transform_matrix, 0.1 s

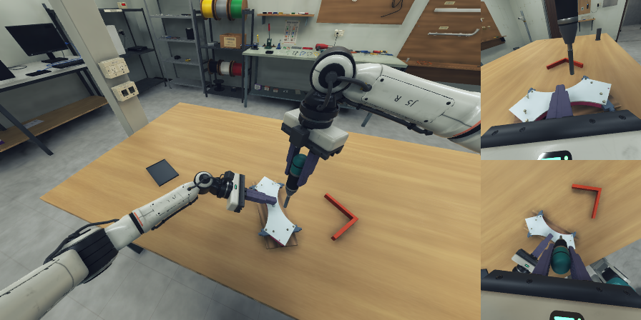R 438 -152 239, -2 -1 -100, -86 -50 2, 36. L 471 -118 60, -3 -93 -36, -100 3 0, 0. Base. Head 0 44. Camera 152 0 574, 72 0 -69, 0 -100 0
right matrix: 0.503 -0.864 -0.019 0.438 -0.864 -0.503 -0.006 -0.152 -0.004 0.020 -1.000 0.239; gripper: 0.036
left matrix: -0.009 -0.999 -0.032 0.471 -0.364 0.033 -0.931 -0.118 0.931 0.003 -0.364 0.060; gripper: 0.000
base: 0.000 0.000 0.000
head: -0.002 0.766

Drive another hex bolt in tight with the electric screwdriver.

right matrix: 0.503 -0.864 -0.009 0.485 -0.865 -0.503 -0.006 -0.145 0.001 0.011 -1.000 0.232; gripper: 0.000
left matrix: -0.008 -0.999 -0.032 0.471 -0.377 0.032 -0.926 -0.116 0.926 0.005 -0.377 0.054
